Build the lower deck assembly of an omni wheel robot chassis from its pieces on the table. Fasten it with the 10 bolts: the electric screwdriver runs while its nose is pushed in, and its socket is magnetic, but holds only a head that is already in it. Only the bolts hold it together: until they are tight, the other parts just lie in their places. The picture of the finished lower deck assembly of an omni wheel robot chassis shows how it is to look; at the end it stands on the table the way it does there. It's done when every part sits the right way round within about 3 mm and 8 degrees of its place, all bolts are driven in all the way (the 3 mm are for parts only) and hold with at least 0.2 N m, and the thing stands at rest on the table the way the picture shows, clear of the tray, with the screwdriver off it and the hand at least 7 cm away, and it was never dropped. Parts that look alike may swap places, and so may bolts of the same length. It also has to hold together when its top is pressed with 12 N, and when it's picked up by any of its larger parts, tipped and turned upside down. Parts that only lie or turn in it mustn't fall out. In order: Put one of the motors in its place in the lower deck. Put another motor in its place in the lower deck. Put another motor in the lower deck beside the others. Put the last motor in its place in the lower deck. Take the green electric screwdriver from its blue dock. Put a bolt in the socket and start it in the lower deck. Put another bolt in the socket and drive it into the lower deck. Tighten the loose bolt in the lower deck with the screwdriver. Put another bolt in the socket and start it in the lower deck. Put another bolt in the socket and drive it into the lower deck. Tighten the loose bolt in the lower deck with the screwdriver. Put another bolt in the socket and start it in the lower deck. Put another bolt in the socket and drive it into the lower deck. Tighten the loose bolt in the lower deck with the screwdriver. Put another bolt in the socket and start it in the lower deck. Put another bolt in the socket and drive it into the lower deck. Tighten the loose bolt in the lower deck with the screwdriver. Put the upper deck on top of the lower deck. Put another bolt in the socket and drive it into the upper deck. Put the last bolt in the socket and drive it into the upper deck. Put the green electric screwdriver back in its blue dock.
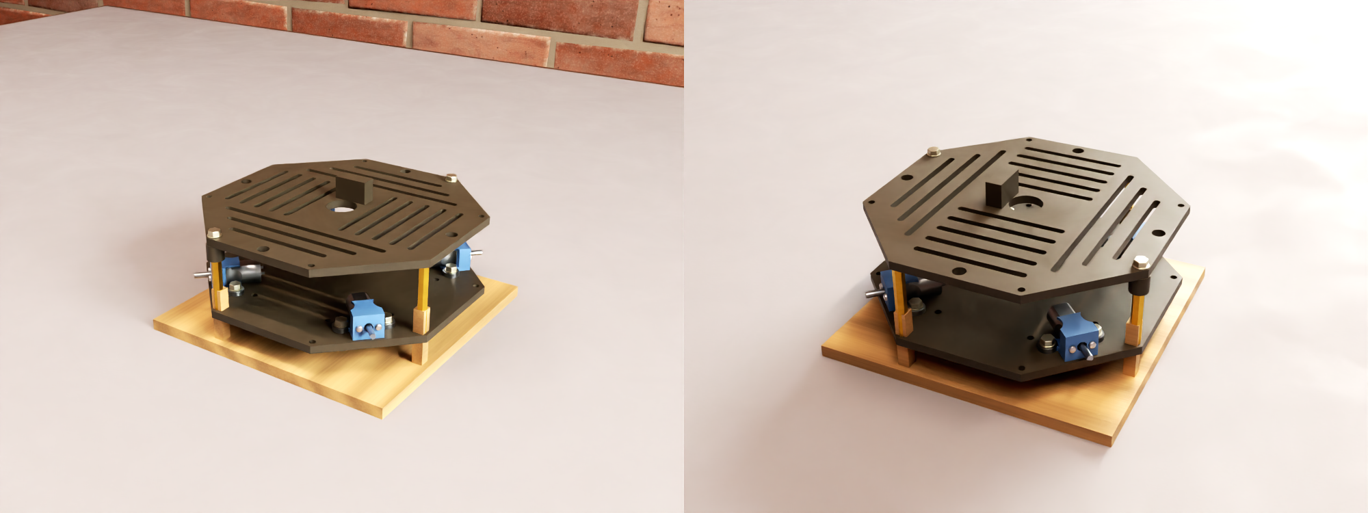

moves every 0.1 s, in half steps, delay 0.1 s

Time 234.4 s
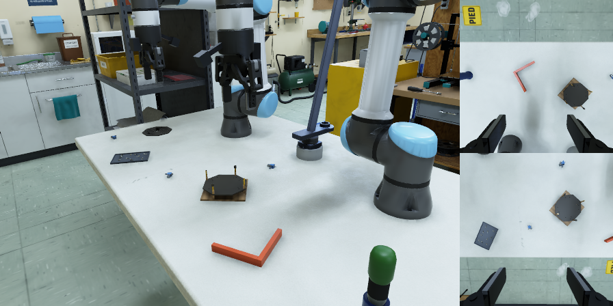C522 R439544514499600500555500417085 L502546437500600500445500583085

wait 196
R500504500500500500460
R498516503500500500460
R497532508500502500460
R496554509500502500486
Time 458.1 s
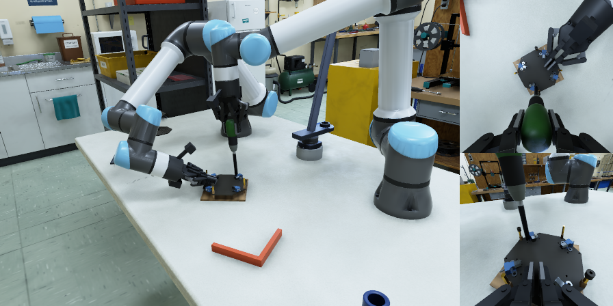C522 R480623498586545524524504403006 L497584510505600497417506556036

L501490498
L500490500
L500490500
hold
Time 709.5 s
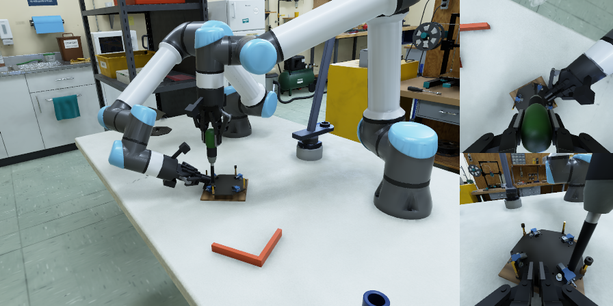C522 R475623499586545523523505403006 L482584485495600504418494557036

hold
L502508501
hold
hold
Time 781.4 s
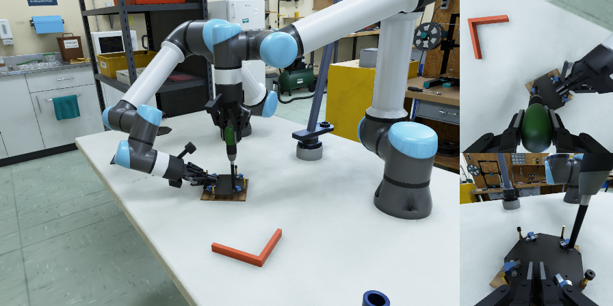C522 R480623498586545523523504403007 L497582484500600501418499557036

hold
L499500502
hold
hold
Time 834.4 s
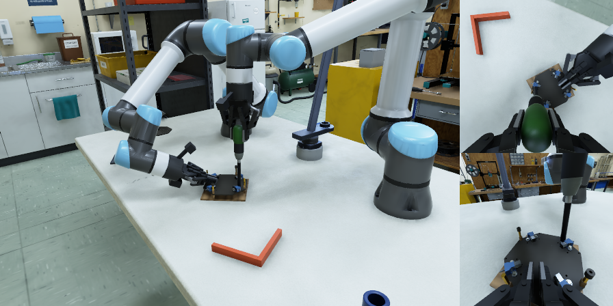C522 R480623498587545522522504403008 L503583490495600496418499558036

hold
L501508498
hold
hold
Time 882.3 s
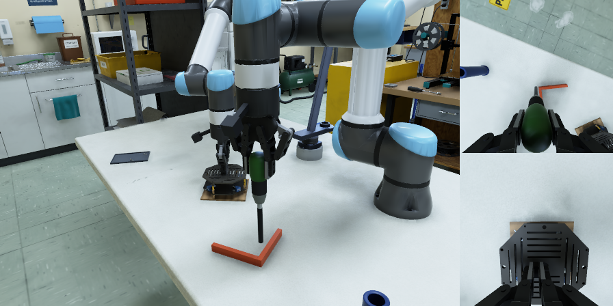C522 R490613495499600499514501599007 L510568398500600500418500557036

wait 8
R500500500500500500517
hold
hold
hold
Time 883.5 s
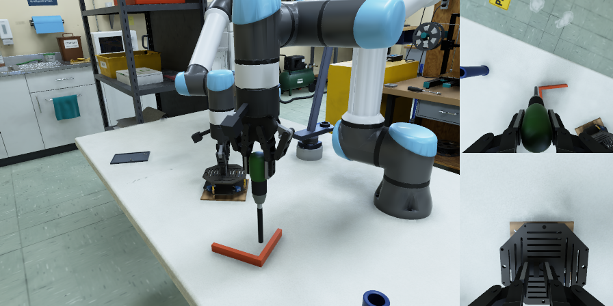C522 R490613495499600499514501599024 L510568398500600500418500557036

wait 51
R500490500 L495498511500498500500
R500474500 L487498522500492500500
R498456503 L476496542500486500500
R493446507501500498485 L467496562500482500500
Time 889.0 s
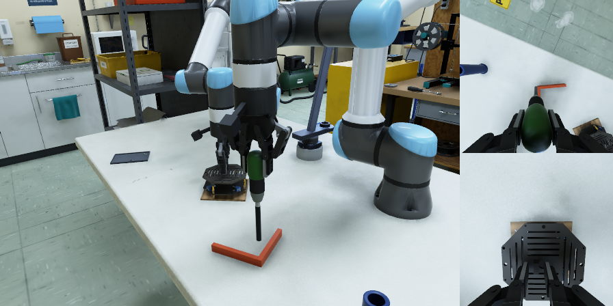C522 R490609495499600499514501599024 L508568402500600500416500554036

R478458521500500497500 L457494575500478500500
R462478537499498494500 L453494582502474501500
R449498552500498493500 L452496583502474501500
R438510564501500491500 L451494585500474500500
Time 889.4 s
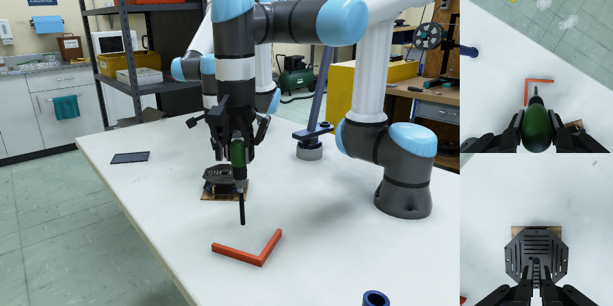C522 R484602501502600499513501599008 L499567419500600500408500538036

R433514568500500490500 L451494585500474500500
R433512568499500492500 L452496586502474501500
R433510568500498493500 L452496586500474503500
R432512570501498491500 L451496585502472501500
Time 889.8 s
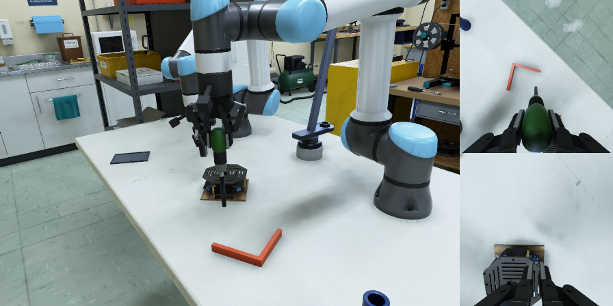C522 R469605516508600498513501599008 L488566438500600500402500518036

R430514569501500491500 L451494585502472501500
R432514567500500493500 L452494583502474501500
R430512569500498493500 L452492583502474501500
R430514569501498491500 L452494586502474501500
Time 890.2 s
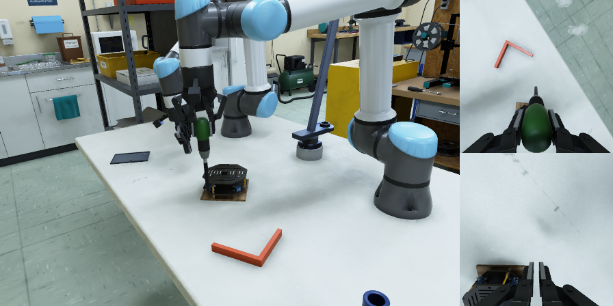C522 R454608531515599498512501599008 L477565457500600500400500497036

R430514569501500491500 L451496588500474500500
R432512567500500493500 L451496585499474502500
R432512570500498493500 L451496585502474501500
R432512570501498491500 L451494585502474501500
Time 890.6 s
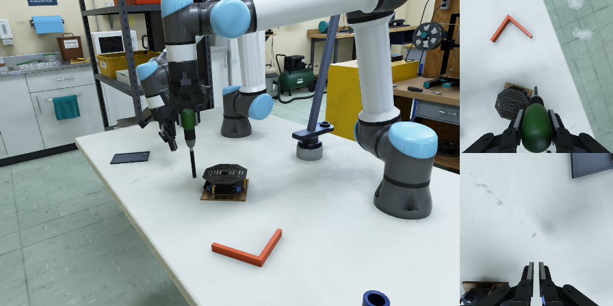C522 R439610547522597497511500599008 L466564476500600499403500477036

R433514568501500491500 L452494583502474501500
R433514568500500493500 L453494582502474501500
R433512568500498493500 L457500572500478500500
R432512567501498491500 L462506561500482500500
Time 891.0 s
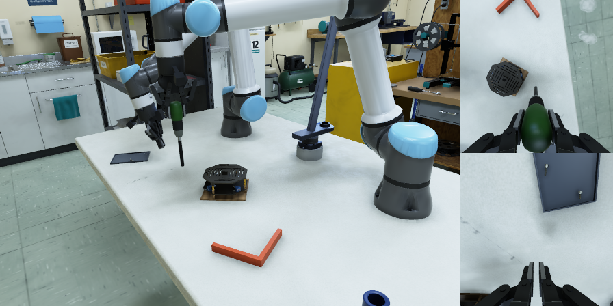C522 R424613562529596497510500599008 L455563494500600500409500458036

R433514565501500491500 L473514542502490501500
R437512563500500493500 L485520526
R450516551500498493500 L494514513
R465522536 L499504504
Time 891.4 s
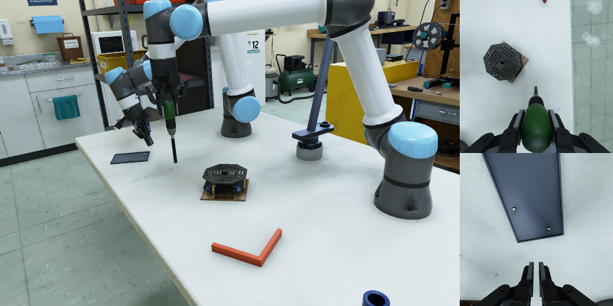C522 R409617577536593496510500600008 L450567503500600500412500453036

R480526518501500498500
R492528504
R499520502
hold
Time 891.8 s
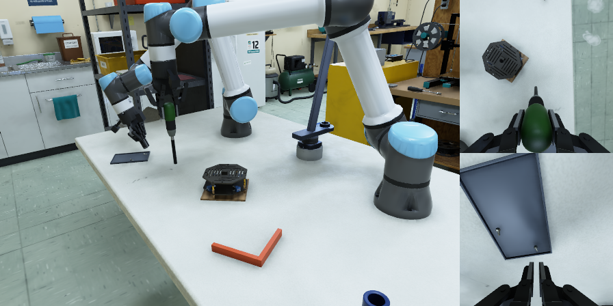C522 R406622580537593497510500600008 L450567503500600500412500453036

hold
hold
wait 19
R500502500
R500506500500498500500
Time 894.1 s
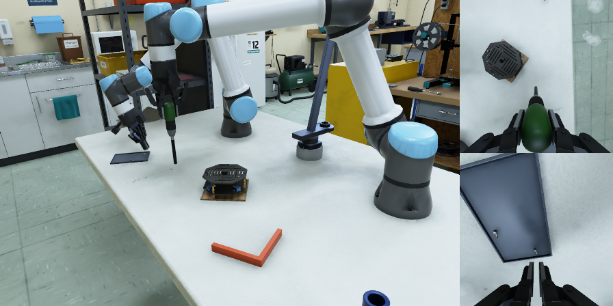C522 R406622580537593497510499600008 L450567503500600500412500453036

R500510500500496500500
R500510500500496500500
R500510500500496500500
R500510500
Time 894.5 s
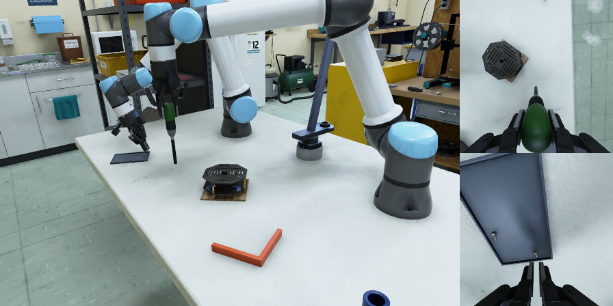C522 R406624580537593498507500600008 L450567503500600500412500453036

R502510501500498500500
R500510500500496500500
R500510500
R500510500
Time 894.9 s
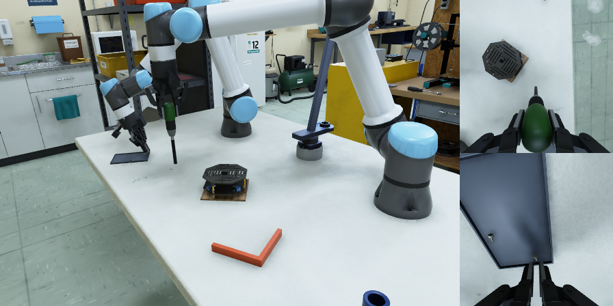C522 R406626580537593499505499600008 L450567503500600500412500453036

R500510500
R500508500
R500500500
hold
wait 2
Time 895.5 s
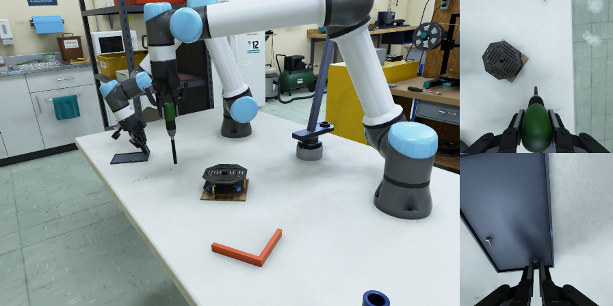C522 R406627580537593499505499600008 L450567503500600500412500453036

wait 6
R502502501
hold
hold
R501502498500500500492
hold
hold
hold
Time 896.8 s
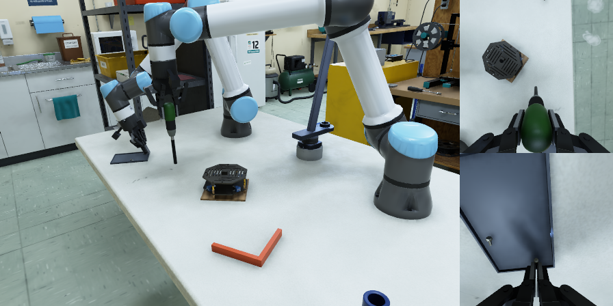C522 R406627580537593499505500600002 L450567503500600500412500453036

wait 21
R500492500
R500476500
R501470498502508501500
R502472494500520503500
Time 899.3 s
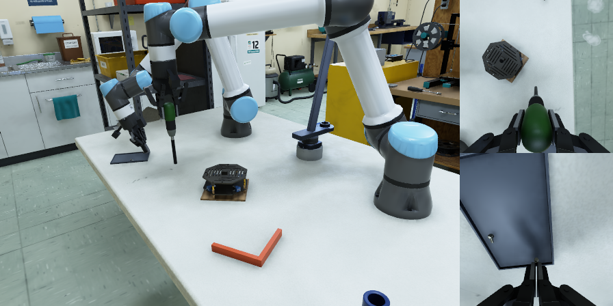C522 R406624580536593499505499600002 L450567503500600500412500453036

R501480488501536506500
R501486484501550506500
R503492482503556507500
R504494481503558509500
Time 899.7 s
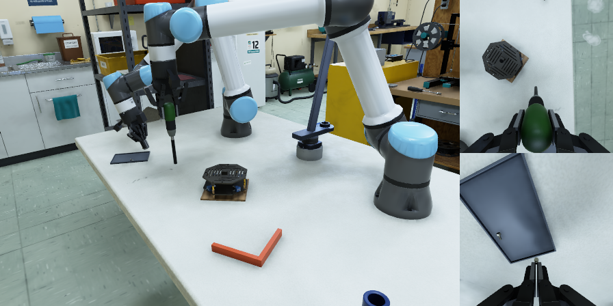C522 R407620577531595489536499593002 L450567503500600500412500453036

R504494481503560509500
R504492481504560508500
R504492481505560506500
R503492482508560506500
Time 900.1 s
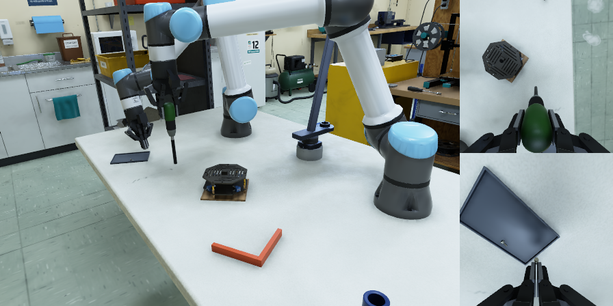C522 R408619573518597481573500568002 L450567503500600500412500453036

R503494482508560506500
R504492481508560506500
R504494483508558503500
R504492483508558503500
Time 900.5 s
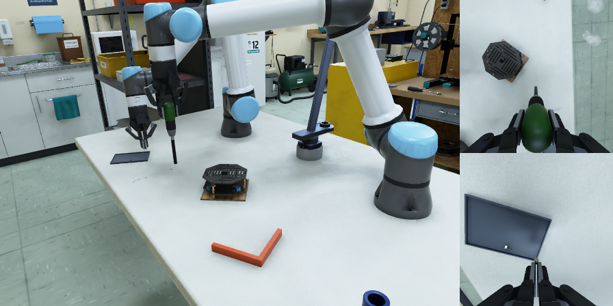C522 R408617569505598482596500528002 L450567503500600500412500453036

R504494483509560501500
R505494482508560499500
R505494482508560499500
R504492483508560499500
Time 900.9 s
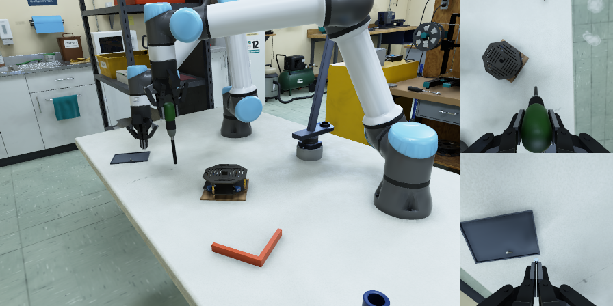C522 R409616565497599487598501482002 L450567503500600500412500453036

R504492483509560497500
R505494482508558496500
R506494477509558494500
R508494471512558489500
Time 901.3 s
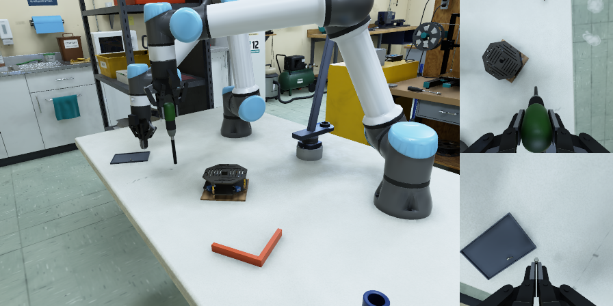C522 R410614561496600495580501441002 L450567503500600500412500453036

R512496462514556483500
R515500450516554477500
R519502438518548471500
R523504426516542463500
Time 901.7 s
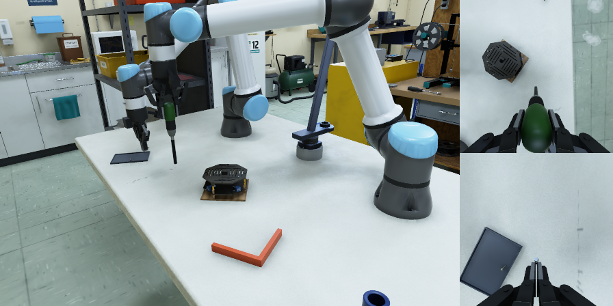C522 R413614551509599506549501413002 L450567503500600500412500453036

R527506416516538455500
R526506413514536451500
R527506409512534448500
R529508406506534446500
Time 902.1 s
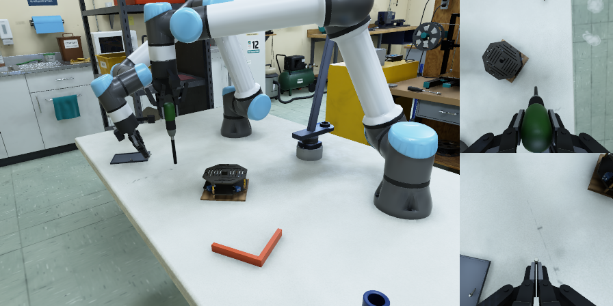C522 R419615533543590511522501403002 L450567503500600500412500453036

R529508406503534446500
R527506405500534447500
R538506414497530452500
R554504430496524461500
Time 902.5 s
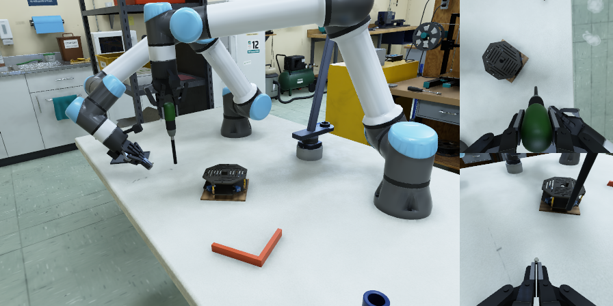C522 R427616510577564498496501400002 L450567503500600500412500453036

R568502452495516475500
R577500473
R567498488
R548498494
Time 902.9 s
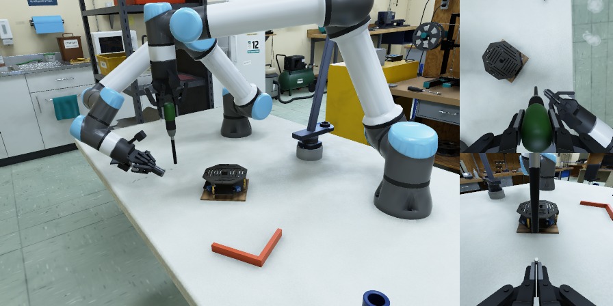C522 R441617503583555492490501401001 L450567503500600500412500453036

R524500497
hold
hold
hold
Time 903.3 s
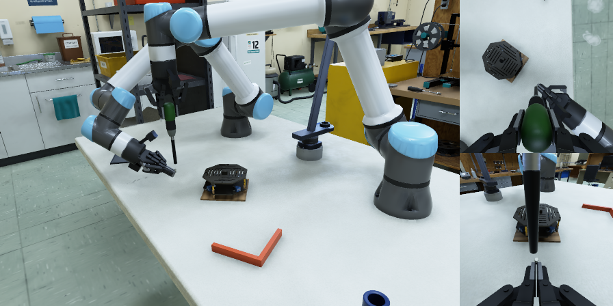C522 R446617503583555491489500401002 L450567503500600500412500453036

hold
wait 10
R500500503 L500502500
R502500504 L500506500
R502500504 L500510500
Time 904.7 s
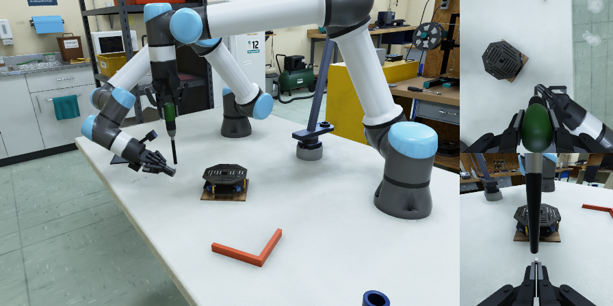C522 R446617503583555491489500401002 L450568503500600500412500453036

L500510500
L500510500
R500498500 L500510500
L502510501
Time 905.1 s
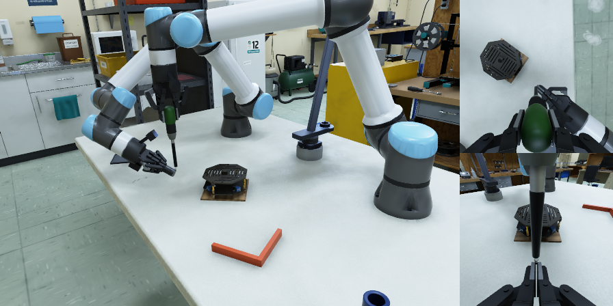C522 R446616503583555491489500401002 L450571503500600500412500453036

L500508500
L500502500
R500498500 L500498500
hold
